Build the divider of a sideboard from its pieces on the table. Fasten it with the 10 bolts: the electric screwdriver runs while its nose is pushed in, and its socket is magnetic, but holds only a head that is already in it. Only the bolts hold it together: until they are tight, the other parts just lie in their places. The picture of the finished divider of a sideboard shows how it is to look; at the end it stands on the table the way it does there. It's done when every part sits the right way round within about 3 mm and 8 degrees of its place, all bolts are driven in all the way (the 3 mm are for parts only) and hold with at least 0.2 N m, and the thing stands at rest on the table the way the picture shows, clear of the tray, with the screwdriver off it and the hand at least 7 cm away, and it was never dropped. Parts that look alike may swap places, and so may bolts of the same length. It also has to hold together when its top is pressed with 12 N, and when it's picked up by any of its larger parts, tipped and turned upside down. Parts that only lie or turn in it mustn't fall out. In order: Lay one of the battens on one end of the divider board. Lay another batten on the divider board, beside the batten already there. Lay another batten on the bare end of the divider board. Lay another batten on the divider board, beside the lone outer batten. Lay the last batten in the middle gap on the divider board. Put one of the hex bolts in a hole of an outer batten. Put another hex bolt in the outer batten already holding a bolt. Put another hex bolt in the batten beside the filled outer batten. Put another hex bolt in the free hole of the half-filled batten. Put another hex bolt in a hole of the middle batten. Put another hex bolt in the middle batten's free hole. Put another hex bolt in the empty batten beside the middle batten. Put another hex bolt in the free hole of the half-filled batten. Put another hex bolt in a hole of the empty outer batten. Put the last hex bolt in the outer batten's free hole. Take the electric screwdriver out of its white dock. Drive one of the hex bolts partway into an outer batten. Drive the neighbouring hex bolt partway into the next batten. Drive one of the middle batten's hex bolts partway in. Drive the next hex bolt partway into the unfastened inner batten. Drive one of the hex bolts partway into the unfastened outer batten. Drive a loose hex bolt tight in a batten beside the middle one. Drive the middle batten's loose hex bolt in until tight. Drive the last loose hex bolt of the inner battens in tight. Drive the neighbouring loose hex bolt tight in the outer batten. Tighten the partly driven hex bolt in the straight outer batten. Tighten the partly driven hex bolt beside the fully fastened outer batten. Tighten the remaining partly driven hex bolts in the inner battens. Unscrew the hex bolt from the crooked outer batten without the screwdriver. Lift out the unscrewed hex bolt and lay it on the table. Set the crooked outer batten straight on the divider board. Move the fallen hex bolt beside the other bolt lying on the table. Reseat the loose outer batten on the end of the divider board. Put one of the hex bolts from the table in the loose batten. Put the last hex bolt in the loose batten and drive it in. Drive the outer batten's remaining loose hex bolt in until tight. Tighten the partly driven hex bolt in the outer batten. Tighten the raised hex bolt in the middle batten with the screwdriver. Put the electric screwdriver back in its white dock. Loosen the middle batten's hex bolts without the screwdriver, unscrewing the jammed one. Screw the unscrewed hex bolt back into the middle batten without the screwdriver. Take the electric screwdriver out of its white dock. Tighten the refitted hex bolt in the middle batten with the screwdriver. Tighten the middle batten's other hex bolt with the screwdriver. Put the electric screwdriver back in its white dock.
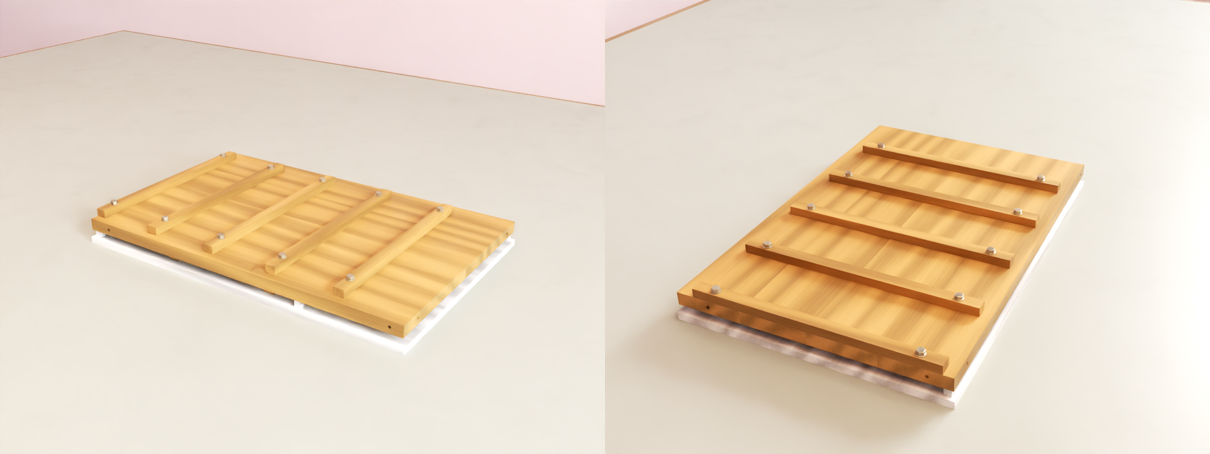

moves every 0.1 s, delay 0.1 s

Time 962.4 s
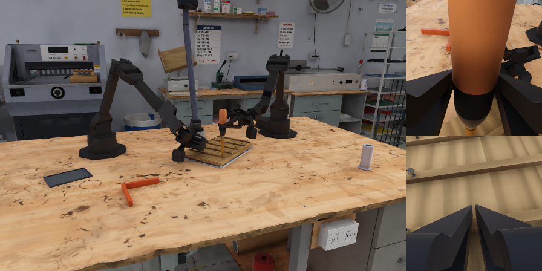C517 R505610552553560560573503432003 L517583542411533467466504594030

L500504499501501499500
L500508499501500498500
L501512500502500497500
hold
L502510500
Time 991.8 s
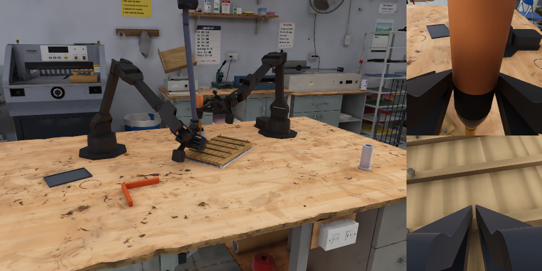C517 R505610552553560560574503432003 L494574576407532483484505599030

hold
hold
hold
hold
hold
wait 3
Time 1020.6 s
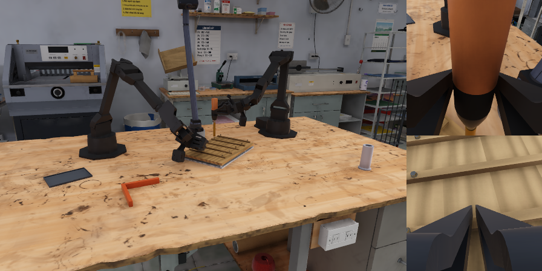C517 R505610552553560561574504432003 L513581603405532501503503600030

L498497497498504502500
L499498497499504502500
L498497497499504502500
L499499498
L500503499500502500500
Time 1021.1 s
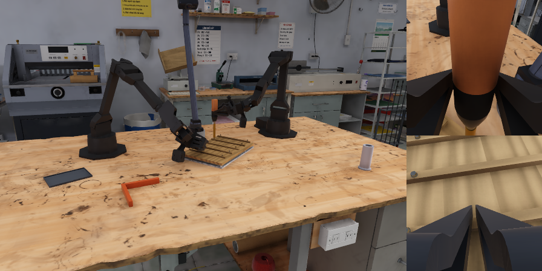C517 R506610552553560561574504432003 L513583603405532505507503600030

L501507500500501498500
L501510500501500497500
L502511500501500496500
hold
L502509500500500497500
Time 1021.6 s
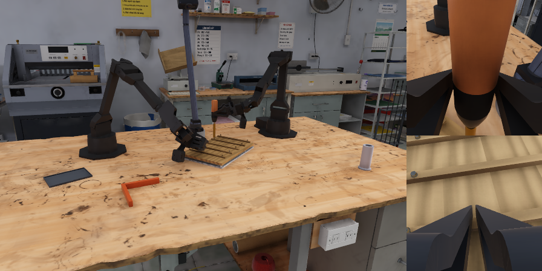C517 R505610552553560561574504432003 L513584603405532507508502600030

hold
hold
hold
hold
L501505502502500498500
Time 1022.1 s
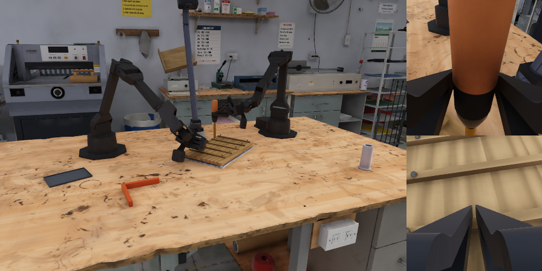C517 R505610552553560561574504432003 L513584602405532506508504600030

L499494501501499500500
L498484500499498503500
L497478499498497503500
L497476499
L498473499
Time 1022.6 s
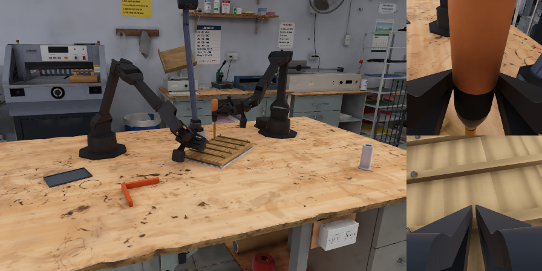C517 R505610552553560561574504432003 L513583602405532504506503600030

L498474498
hold
hold
hold
hold
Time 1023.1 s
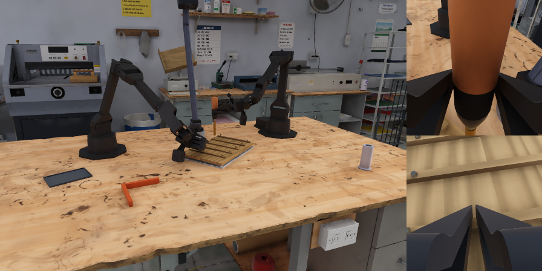C517 R505610552553560561574504432003 L513580602405532504505503600030

hold
hold
L497481498497498504500
L497477499497496503500
L497473500498493503500
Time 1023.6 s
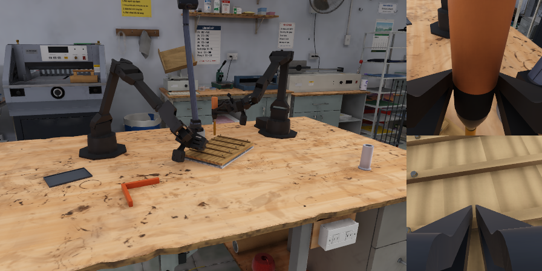C517 R505610552553560561574504432003 L513580602406533504505503600030

L497469501498492504500
L498469501498492504500
L499475501498494504500
hold
L500485500
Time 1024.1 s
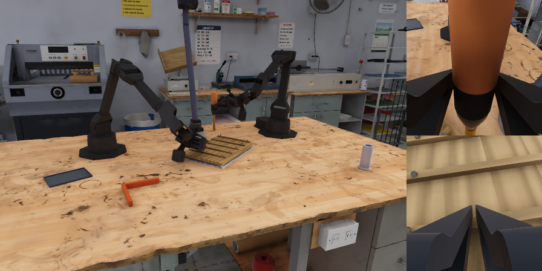C517 R505610552553560561574504432003 L512574602405532494495504600030

hold
hold
hold
hold
hold
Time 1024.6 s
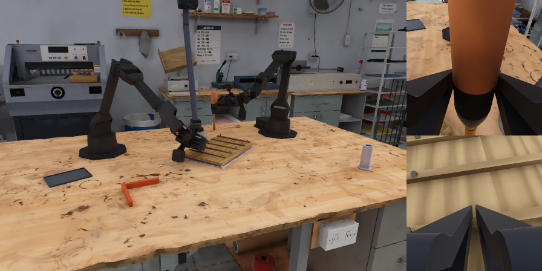C517 R505610552553560561574504432003 L512574602405532494495504600030

hold
hold
hold
hold
hold
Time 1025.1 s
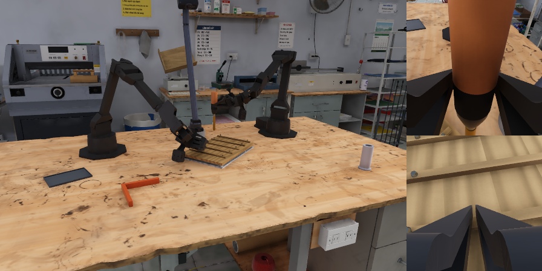C517 R505610552553560561574504432003 L512574602405532494495504600030

hold
hold
hold
hold
hold
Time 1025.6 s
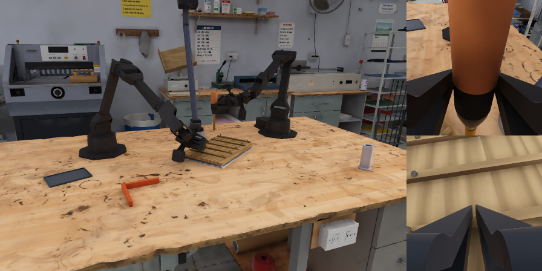C517 R506610552553560561574504432003 L512574602405532494495504600030

hold
hold
hold
hold
hold
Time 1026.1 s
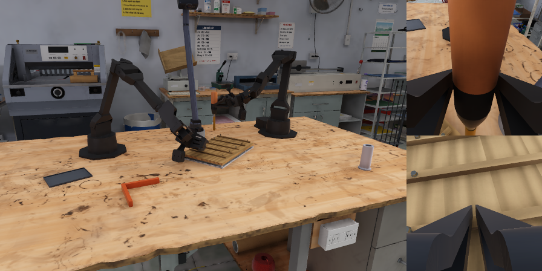C517 R506610552553560561574504432003 L512574602405532494495504600030

hold
hold
hold
hold
hold
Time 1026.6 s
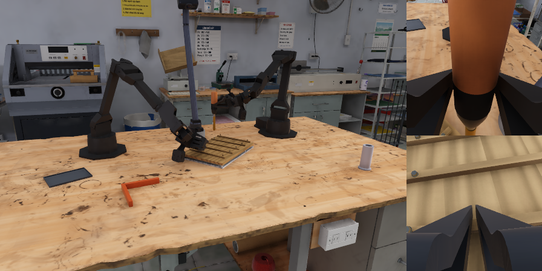C517 R505610552553559561574504432003 L512574602405532494495504600030

hold
hold
hold
hold
hold
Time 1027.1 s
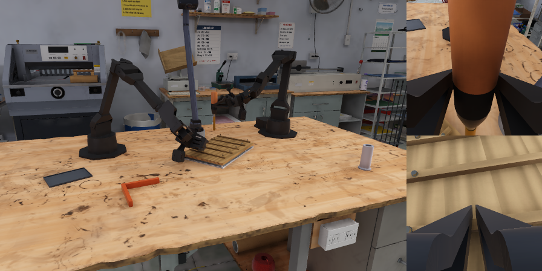C517 R505610552553560561574503432003 L512574602405532494495504600030

hold
hold
hold
hold
hold
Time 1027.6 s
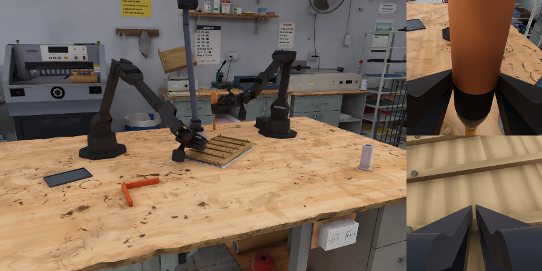C517 R505610552553560561574503432003 L512574602405532494495504600030

hold
hold
hold
hold
hold
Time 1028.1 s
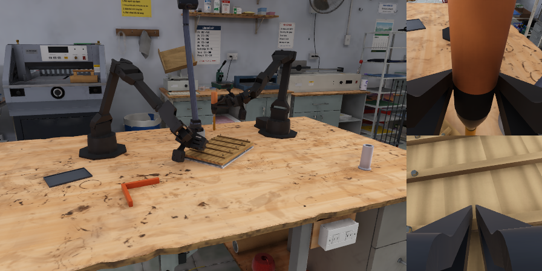C517 R505610552553560561574503432003 L512574602405532494495504600030

hold
hold
hold
hold
hold
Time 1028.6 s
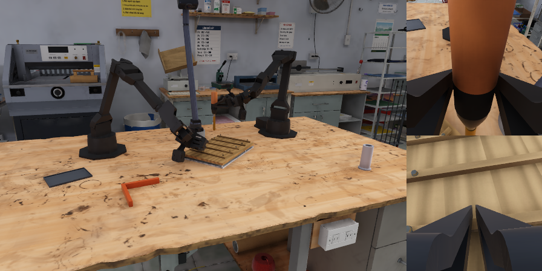C517 R505610552553560561574504432003 L512574602405532494495504600030

hold
hold
hold
hold
hold
